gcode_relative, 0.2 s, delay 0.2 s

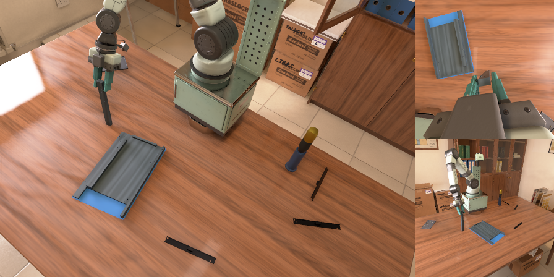R 297 -288 965, 39 9 -92, 22 -98 0, 31. Camera 781 397 1703, -56 -28 -78, -57 81 12

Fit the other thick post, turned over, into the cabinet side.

G91 G1 X4.0 Y0.2 Z-0.1 A-2.5 B11.7 C-0.3 S30.7
